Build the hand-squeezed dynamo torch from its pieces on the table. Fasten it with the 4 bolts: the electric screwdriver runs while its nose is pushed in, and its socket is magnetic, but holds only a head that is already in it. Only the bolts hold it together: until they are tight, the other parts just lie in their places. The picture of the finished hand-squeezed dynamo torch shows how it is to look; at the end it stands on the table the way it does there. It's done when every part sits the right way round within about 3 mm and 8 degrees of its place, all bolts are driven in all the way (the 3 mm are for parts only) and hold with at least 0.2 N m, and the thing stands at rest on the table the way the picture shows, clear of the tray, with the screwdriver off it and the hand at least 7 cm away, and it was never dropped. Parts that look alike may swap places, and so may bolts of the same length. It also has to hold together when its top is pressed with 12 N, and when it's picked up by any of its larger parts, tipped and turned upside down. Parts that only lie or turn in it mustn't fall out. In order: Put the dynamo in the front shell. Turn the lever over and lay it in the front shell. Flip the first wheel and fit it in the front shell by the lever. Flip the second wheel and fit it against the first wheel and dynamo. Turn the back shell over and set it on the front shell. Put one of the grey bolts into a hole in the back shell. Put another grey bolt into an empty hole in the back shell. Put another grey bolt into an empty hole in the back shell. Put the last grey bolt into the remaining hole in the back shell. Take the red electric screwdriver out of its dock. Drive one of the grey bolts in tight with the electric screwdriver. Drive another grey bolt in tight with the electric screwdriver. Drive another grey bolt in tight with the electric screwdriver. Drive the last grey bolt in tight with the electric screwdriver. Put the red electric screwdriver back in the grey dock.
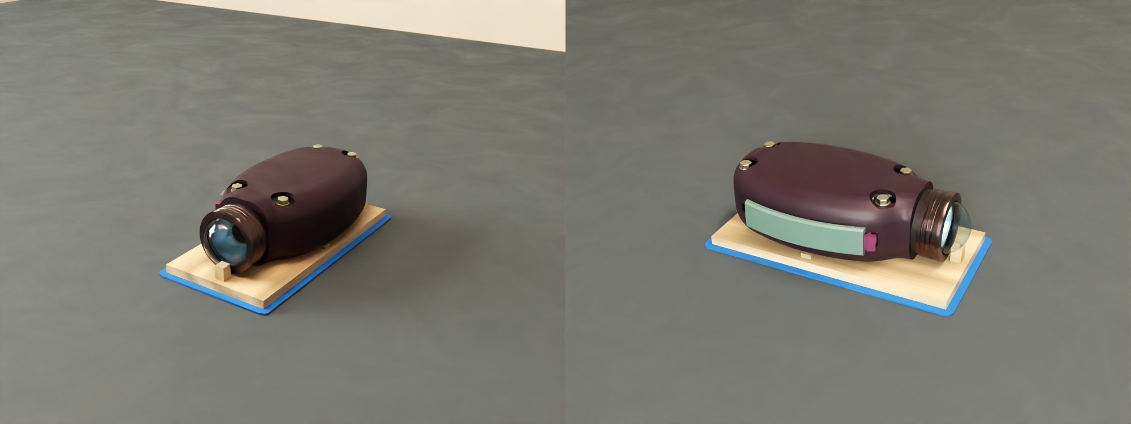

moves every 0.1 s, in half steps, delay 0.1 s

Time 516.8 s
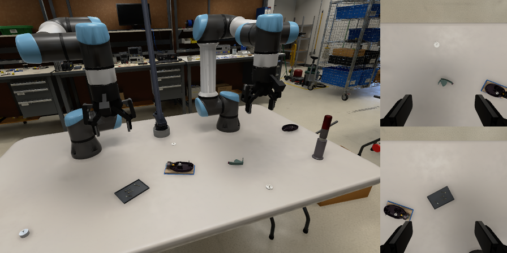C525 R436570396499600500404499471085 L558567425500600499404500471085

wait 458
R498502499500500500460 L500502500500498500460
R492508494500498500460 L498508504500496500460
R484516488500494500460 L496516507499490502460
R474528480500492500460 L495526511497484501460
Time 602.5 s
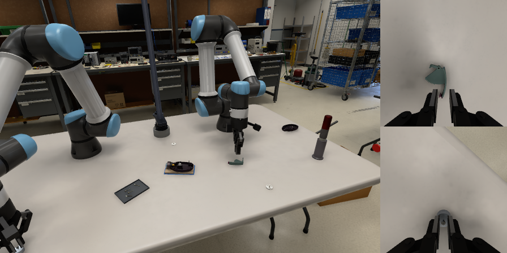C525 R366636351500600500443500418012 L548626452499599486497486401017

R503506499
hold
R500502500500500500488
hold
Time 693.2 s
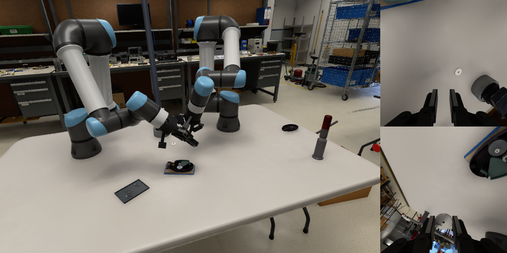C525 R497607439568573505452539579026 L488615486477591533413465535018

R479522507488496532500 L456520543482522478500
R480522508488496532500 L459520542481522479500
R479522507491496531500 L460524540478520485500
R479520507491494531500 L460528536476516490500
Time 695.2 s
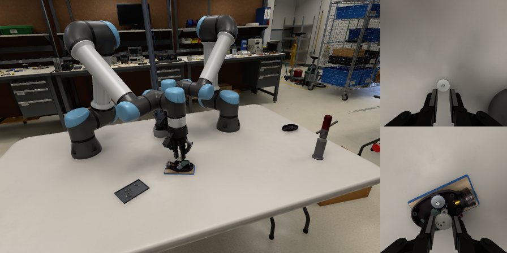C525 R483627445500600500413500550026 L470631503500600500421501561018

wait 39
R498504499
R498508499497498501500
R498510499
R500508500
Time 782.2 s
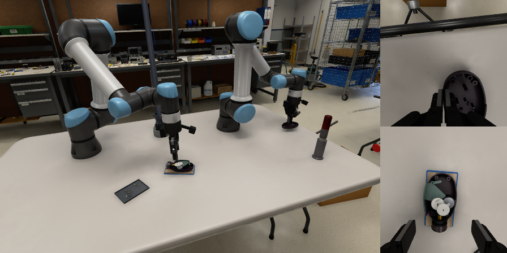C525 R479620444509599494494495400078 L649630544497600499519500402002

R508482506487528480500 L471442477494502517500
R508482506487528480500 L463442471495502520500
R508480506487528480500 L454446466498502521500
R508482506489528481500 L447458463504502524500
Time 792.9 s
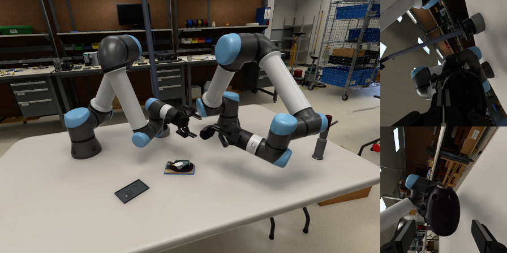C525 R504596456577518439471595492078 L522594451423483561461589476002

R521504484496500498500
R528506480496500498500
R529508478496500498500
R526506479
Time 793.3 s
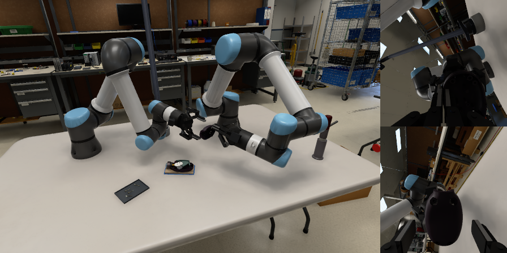C525 R509597452577517438472595490078 L522594451423483561461589476002

R519504485498502499500
R512502490
R507502495
R504502496500500500482
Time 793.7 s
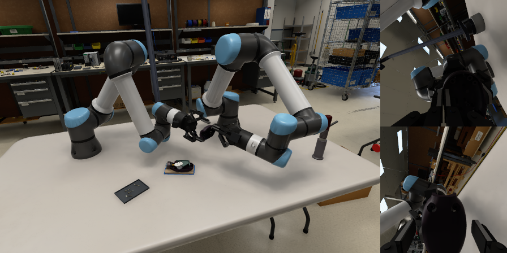C525 R513598449576515437472595489078 L522594451423483561461589476002

R501500498
hold
hold
R500500500500500500490
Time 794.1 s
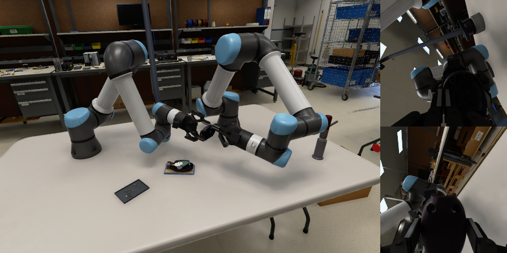C525 R513598449576515437472595489064 L522594451423483561461589476002

hold
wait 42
L500500500500500500514
L500500500500500500508
hold
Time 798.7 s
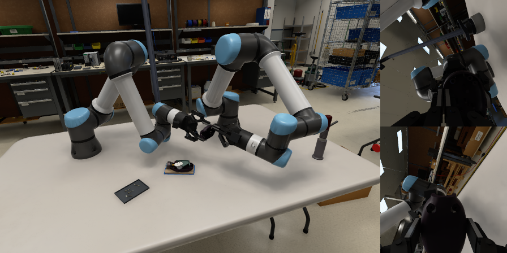C525 R513598449576515437472595489064 L522594451423483561461589476019

hold
R497500501 L504502497
R496498504 L508502493
R488498510 L516502486
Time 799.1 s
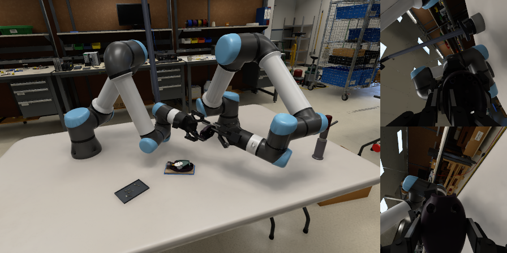C525 R513598449576515437472595489064 L522594451423483561461589476014

R484498514 L525504481
R479498514504502500500 L532506476
R478500513508504502500 L538508472496502498500
R475506510513506504500 L539506475489504495500
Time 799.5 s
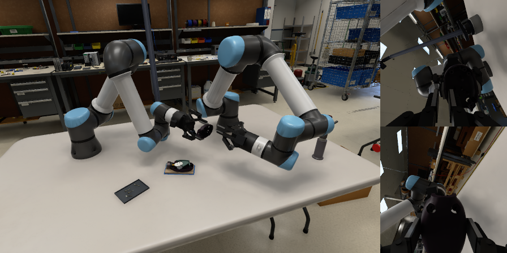C525 R509597452576517437472596492064 L529595446423484561462589475014

R476512504521510506500 L537504478484508492500
R479514496527514509500 L534502486479510489500
R481516493530516511500 L530500493473510487500
R479518492532516512500 L526498497470512485500
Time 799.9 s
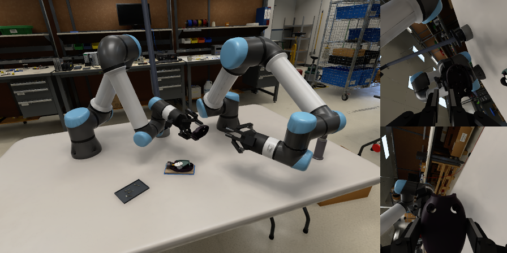C525 R504600452570530435468594509064 L537596442426498567466587465014

R480520490534518512500 L524496496470512485500
R480520490535518511500 L526498497470512485500
R479518494535516511500 L527496495469512482500
R479516494534516512500 L527494495469512482500
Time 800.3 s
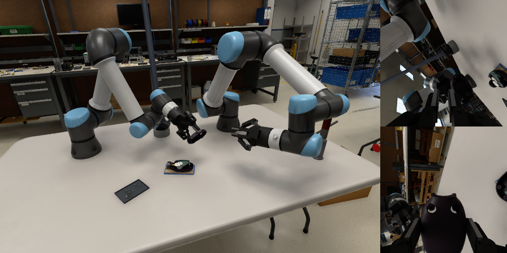C525 R500605450558551437464586536064 L543596441433522571472581449014

R481516493534516512500 L526494497468514484500
R481518493535516511500 L526496497468514484500
R480518495533516510500 L525498495470512485500
R481516493533516510500 L525498495470512485500
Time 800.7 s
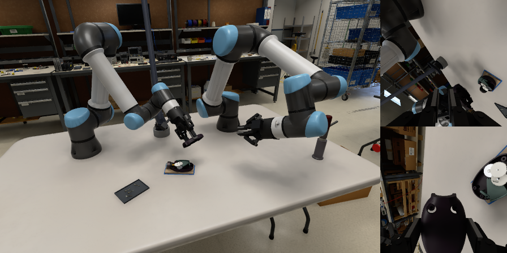C525 R495609448546570445464571560064 L548594440443546569475570433014

R482516491533516510500 L527498495469512482500
R481516493533516510500 L527496495469512482500
R480518495534516512500 L527496495468514484500
R481516493532518512500 L529496496468514484500
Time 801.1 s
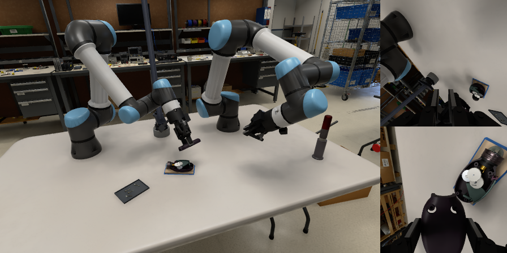C525 R491613446535584459469552580064 L554594439456566561476556421014

R481516493532518512500 L529496496469512482500
R481516493530520511500 L528496494468512484500
R483516494527522513500 L526496493468512484500
R487518496524524514500 L526496493469512482500
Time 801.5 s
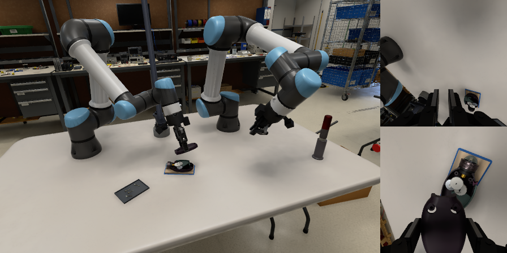C525 R487617445522594475478529593064 L560593438469583547474540412014

R487520496523526516500 L528494494469512482500
R487520496522526515500 L529494492468514484500
R488518496522526515500 L528496494468512484500
R490522497521524512500 L525496495468512484500
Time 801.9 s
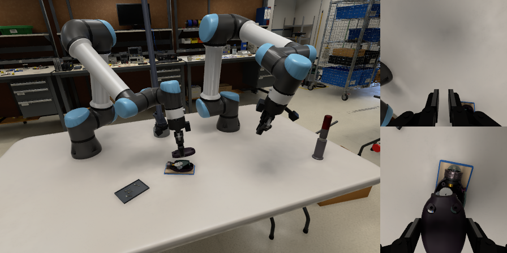C525 R484621444508599489495512599064 L567592436484595528469522408014

R492524498515518510500 L525494495468512484500
R494524499512512508500 L524494496471512486500
R496524500506508505500 L520496496476510486500
R500520500504504502500 L515498496481506488500
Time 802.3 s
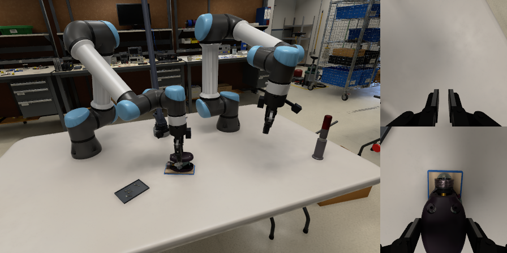C525 R483626444500600499507501600064 L572591435496600508463506407014

R500516500 L511498496487504494500
R500508500 L505498498493502496500
hold
L500500500
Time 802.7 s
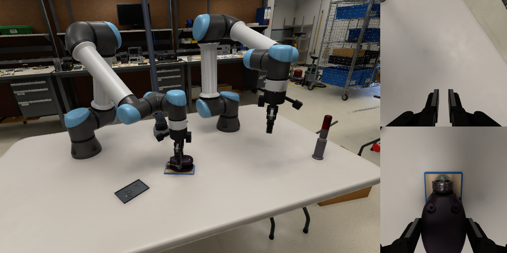C525 R483629444500600500508500600064 L574590435500600500460500408014

hold
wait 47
R500502500499500502500
R501506498498502504500
R501510498
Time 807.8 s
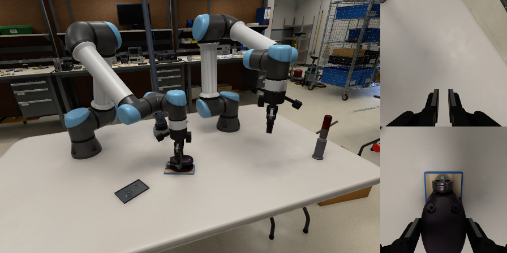C525 R483629444499600500508500600064 L574590435500600500460500408014

R500510500
R498508499
R500508500498500499500
R500508500
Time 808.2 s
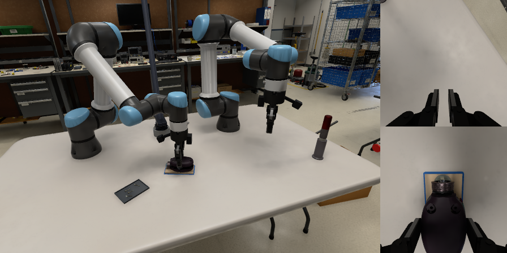C525 R483631443498600499509501600064 L574590435500600500460500408014

hold
R500502500
R500504500
R500506500
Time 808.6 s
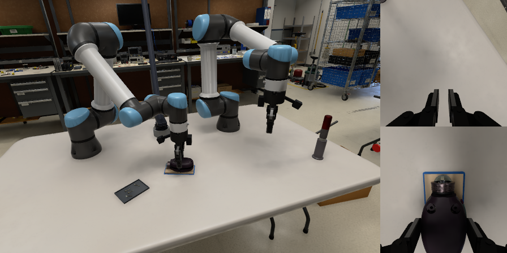C525 R483632443499600499509502600064 L574590435500600500460500408014

hold
R500504500
R500504500
hold
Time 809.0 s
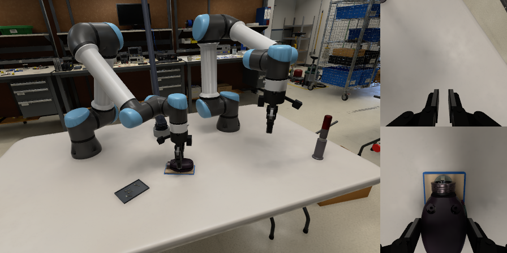C525 R483633443498600499508502600064 L574590435500600500460500408014

hold
hold
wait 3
R500502500500500500514
R500502500500500500508
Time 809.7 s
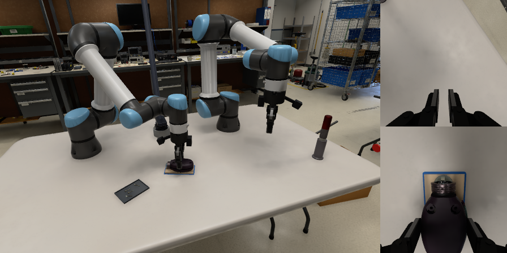C525 R483633443498600499508502600065 L574590435500600500460500408014

R500500500
hold
R500498500
R500490500
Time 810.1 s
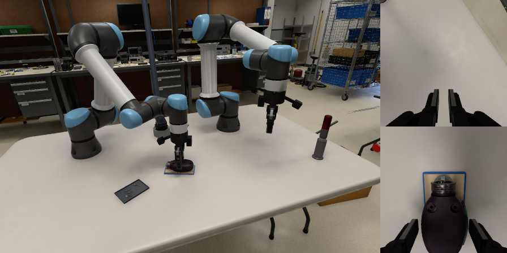C525 R483633443498600499508502600072 L574590435500600500460500408014

R500480500
R500472500
R499470497500500500468
R491480487
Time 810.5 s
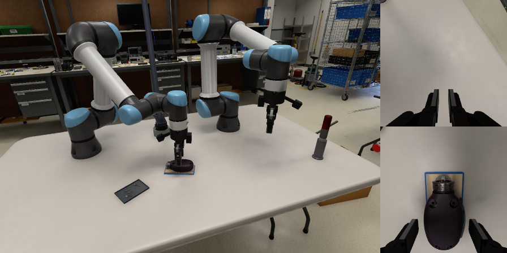C525 R483628443499600498508502600072 L574590435500600500460500408014

R482494478
R478504473
R479506474
R487510485
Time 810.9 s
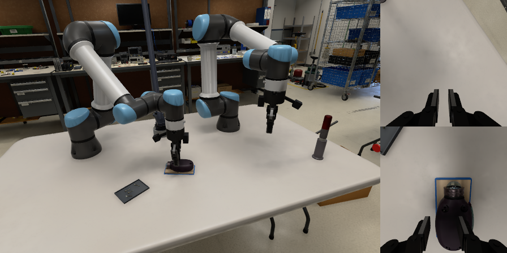C525 R478628438499600499508501600040 L574590435500600500460500408014

R497510496
R500510500
R500510500
R500510500
